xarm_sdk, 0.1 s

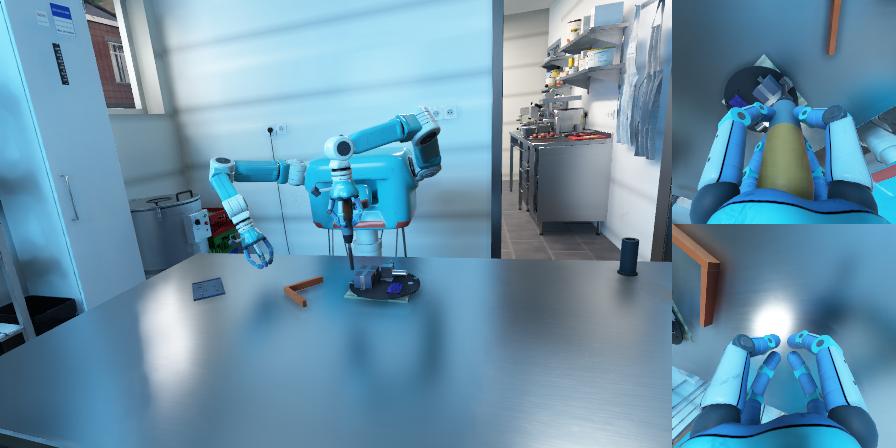R 509 -220 55, 5 41 -91, -79 -54 -29, 16, tips 0 -15 123, 14 0 123, 0 14 123, -15 0 123. L 543 95 204, 1 3 -100, 0 -100 -3, 27, tips 0 22 122, 20 0 122, 0 -18 122, -19 0 122. Base. Camera 1597 447 483, -91 -33 -24, -32 94 -9
right.set_servo_cartesian([508.5, -220.1, 55.0, -162.3, 17.1, -50.2])
right.set_gripper_position(107)
right.move_thumb(0.0, -14.8, 123.4)
right.move_index(14.4, 0.0, 122.9)
right.move_middle(0.0, 14.4, 123.0)
right.move_ring(-14.6, 0.0, 123.0)
left.set_servo_cartesian([542.8, 95.4, 204.1, -178.5, -0.4, 0.2])
left.set_gripper_position(182)
left.move_thumb(0.0, 22.2, 121.9)
left.move_index(19.9, 0.0, 121.8)
left.move_middle(0.0, -18.1, 122.1)
left.move_ring(-18.9, 0.0, 122.5)
base.move(0.0, 0.0, 0.0)

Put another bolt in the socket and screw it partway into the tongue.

right.set_servo_cartesian([524.9, -251.2, 55.3, -170.7, 18.7, -73.3])
right.set_gripper_position(108)
right.move_index(15.0, 0.0, 122.7)
right.move_middle(0.0, 15.2, 122.9)
right.move_ring(-14.9, 0.0, 122.7)
left.set_servo_cartesian([541.5, 97.6, 189.5, -178.5, -0.6, 0.1])
left.set_gripper_position(83)
left.move_thumb(1.0, -9.8, 99.9)
left.move_index(-22.2, 4.0, 82.8)
left.move_middle(9.0, 16.9, 95.1)
left.move_ring(15.9, 5.0, 97.5)
base.move(-0.2, 0.0, 0.0)
